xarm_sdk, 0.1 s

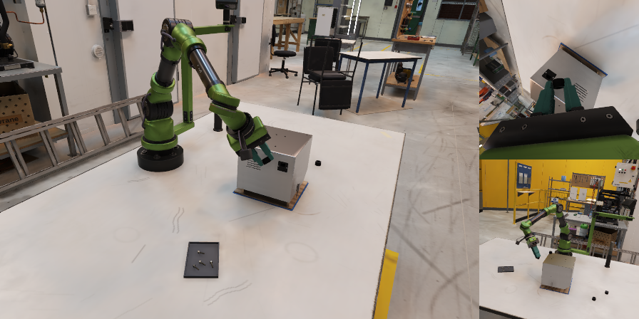R 457 -98 183, 25 58 -77, -69 -45 -57, 22. Camera 752 -830 563, -40 80 -45, 88 47 5
arm.set_servo_cartesian([457.4, -98.2, 183.0, -143.8, 16.9, -45.3])
arm.set_gripper_position(201)

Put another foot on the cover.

arm.set_servo_cartesian([475.8, -77.8, 208.0, -150.9, 29.9, -57.0])
arm.set_gripper_position(149)
